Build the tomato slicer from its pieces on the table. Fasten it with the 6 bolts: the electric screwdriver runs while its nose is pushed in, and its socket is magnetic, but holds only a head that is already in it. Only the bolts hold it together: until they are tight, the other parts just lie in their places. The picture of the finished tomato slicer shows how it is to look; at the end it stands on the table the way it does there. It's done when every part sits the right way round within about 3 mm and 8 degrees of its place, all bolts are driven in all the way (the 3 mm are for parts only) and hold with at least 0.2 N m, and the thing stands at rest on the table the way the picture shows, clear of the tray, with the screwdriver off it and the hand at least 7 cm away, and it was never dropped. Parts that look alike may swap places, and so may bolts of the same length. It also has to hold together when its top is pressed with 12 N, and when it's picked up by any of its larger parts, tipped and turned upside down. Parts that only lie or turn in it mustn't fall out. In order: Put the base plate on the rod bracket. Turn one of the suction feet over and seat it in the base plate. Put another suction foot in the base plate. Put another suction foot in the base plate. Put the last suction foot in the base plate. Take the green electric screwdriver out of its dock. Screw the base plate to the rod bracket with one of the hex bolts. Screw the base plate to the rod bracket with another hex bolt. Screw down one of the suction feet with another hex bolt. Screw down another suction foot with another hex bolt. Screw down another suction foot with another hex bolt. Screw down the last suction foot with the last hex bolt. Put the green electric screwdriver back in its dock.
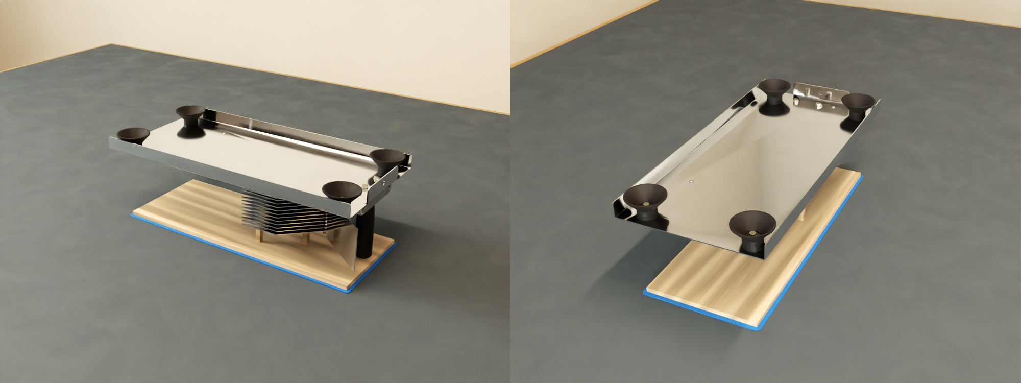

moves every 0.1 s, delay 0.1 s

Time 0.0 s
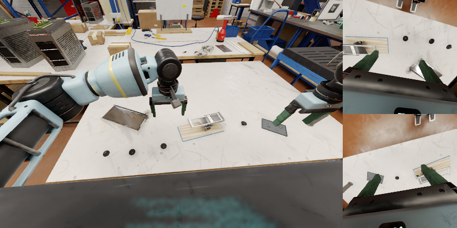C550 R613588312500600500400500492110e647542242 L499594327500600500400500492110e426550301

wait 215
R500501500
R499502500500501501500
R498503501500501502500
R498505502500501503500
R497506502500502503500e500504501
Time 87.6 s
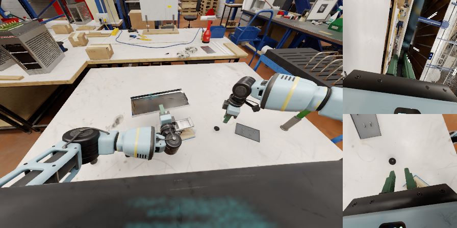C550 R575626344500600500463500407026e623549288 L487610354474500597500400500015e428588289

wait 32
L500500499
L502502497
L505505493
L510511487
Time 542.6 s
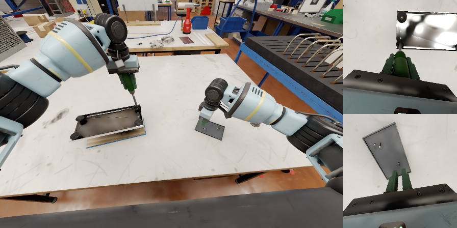C550 R544623337500600500444500417012e604572288 L456579354501600500400501492031e415541290

L498499499
L499499499
L500500499
hold
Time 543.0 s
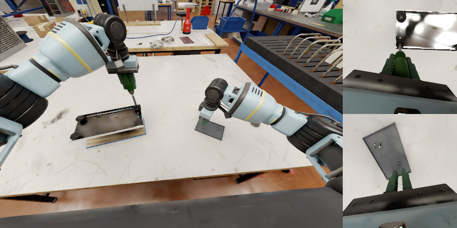C550 R544623337500600500444500417012e604572288 L455579354501600500400501492031e415542290

L501500500
hold
L501499500
hold
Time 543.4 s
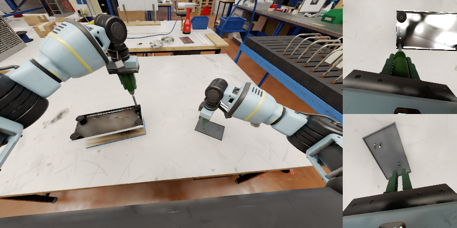C550 R544623337500600500444500417012e604572288 L456579354501600500400501492031e415542290

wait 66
L500498499
hold
L501497500
hold
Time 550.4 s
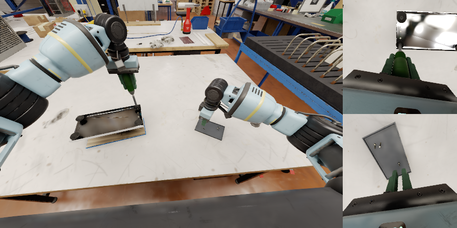C550 R544623337500600500444500417012e604572288 L456579353501600500400501492031e415542290

hold
hold
hold
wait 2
L500500500
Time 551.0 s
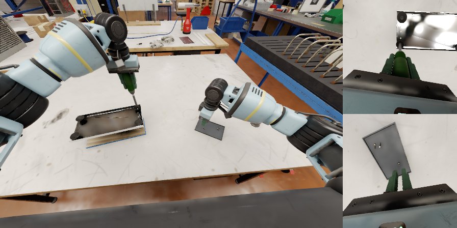C550 R544623337500600500444500417012e604572288 L456578354501600500400501492031e415541290

hold
L500501500
L501501500
L500501500
L500499500
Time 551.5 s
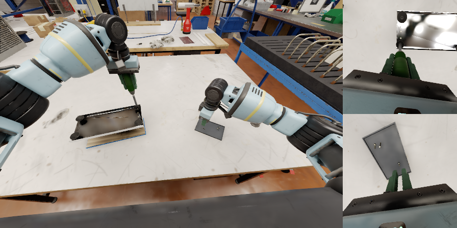C550 R544623337500600500444500417012e604572288 L456579354501600500400501492031e415542290

hold
hold
hold
hold
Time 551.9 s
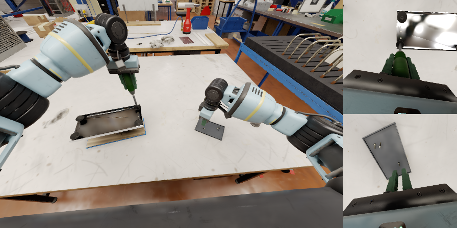C550 R544623337500600500444500417012e604572288 L456579354501600500400501492031e415542290

hold
hold
L499500500
L498500500
L499500499
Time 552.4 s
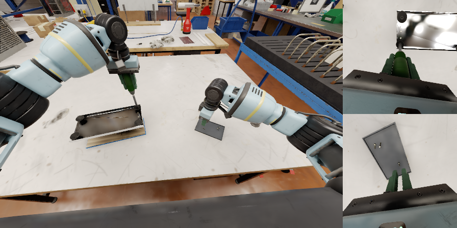C550 R544623337500600500444500417012e604572288 L456579354501600500400501492031e415542290

L500500498
L502499498
hold
L502499501
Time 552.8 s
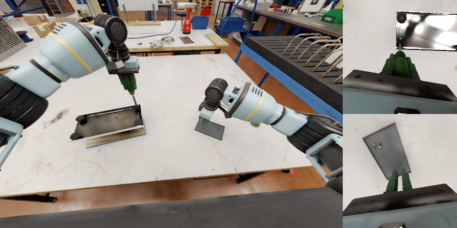C550 R544623337500600500444500417012e604572288 L456579353501600500400501492031e415542290

L501500502
L500500502
hold
L498500501
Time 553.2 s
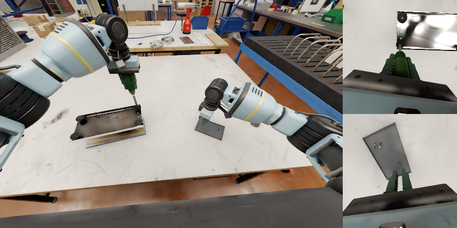C550 R544623337500600500444500417012e604572288 L456579354501600500400501492031e416542290

L497500500
L498500499
L500500499
L502499499
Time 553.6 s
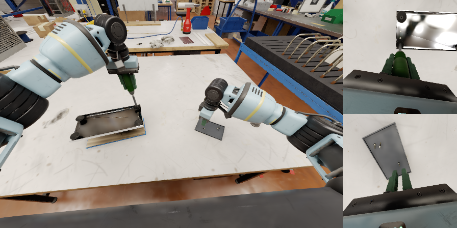C550 R544623337500600500444500417012e604572288 L456579354501600500400501492031e415542290

hold
L501499500
L500500501
L500500502
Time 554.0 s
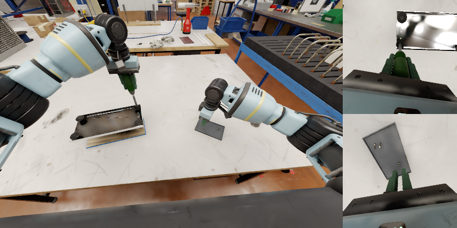C550 R544623337500600500444500417012e604572288 L456579354501600500400501492031e415542290

hold
L499500501
L499500500
L499500499
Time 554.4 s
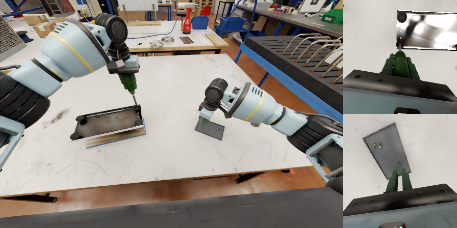C550 R544623337500600500444500417012e604572288 L456579354501600500400501492031e416542290

hold
L500500499
L501499499
hold
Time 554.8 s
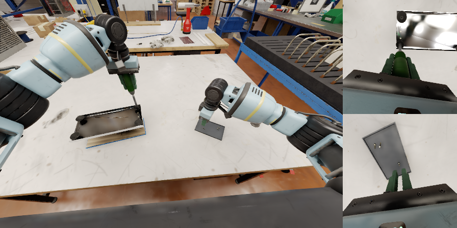C550 R544623337500600500444500417012e604572288 L456579353501600500400501492031e415542290

hold
hold
hold
hold
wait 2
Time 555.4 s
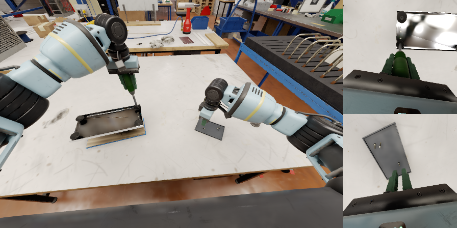C550 R544623337500600500444500417012e604572288 L456579353501600500400501492031e415542290

hold
hold
hold
hold
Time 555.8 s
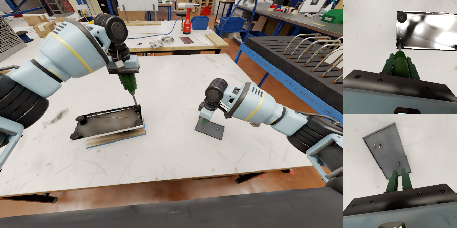C550 R544623337500600500444500417012e604572288 L456579353501600500400501492031e415542290

hold
hold
hold
hold
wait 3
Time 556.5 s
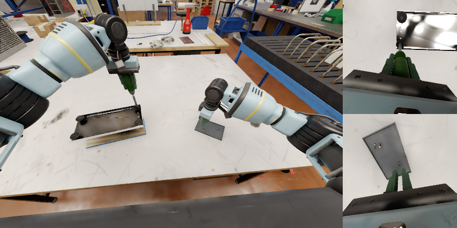C550 R544623337500600500444500417012e604572288 L456579353501600500400501492031e415542290

hold
hold
hold
hold
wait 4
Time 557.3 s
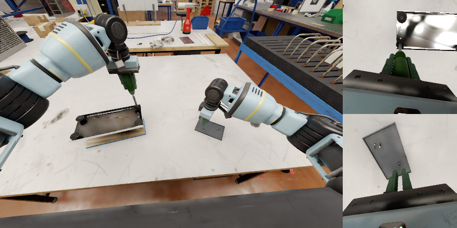C550 R544623337500600500444500417012e604572288 L456579353501600500400501492031e415542290

hold
hold
hold
hold
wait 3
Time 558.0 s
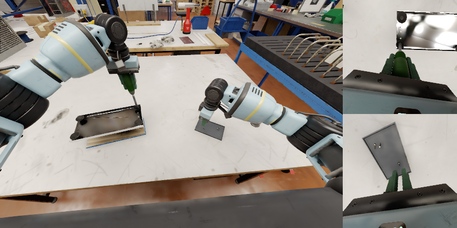C550 R544623337500600500444500417012e604572288 L456579353501600500400501492031e415542290

hold
hold
hold
hold
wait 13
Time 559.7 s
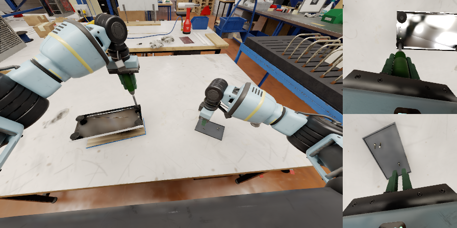C550 R544623337500600500444500417012e604572288 L456579353501600500400501492031e415542290

hold
hold
hold
hold
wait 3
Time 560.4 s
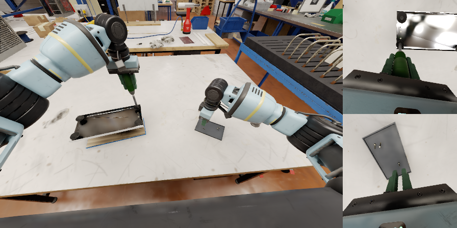C550 R544623337500600500444500417012e604572288 L456579353501600500400501492031e415542290

hold
hold
hold
hold
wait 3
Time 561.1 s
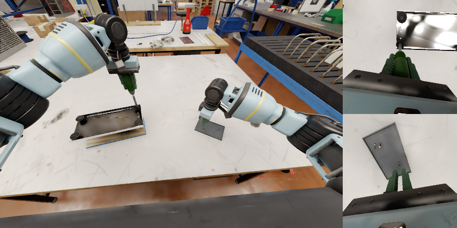C550 R544623337500600500444500417012e604572288 L456579353501600500400501492031e415542290

hold
hold
hold
hold
L500499500
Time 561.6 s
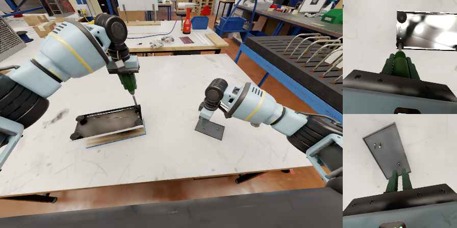C550 R544623337500600500444500417012e604572288 L456579353501600500400501492031e415542290

L501498501
hold
L500498500
hold
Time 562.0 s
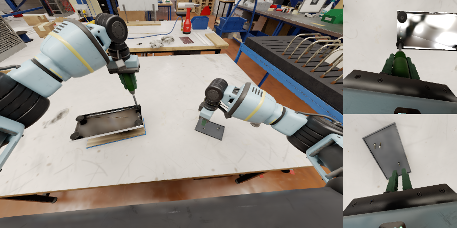C550 R544623337500600500444500417012e604572288 L456579354501600500400501492031e416542290

L498499500
L499499500
hold
hold
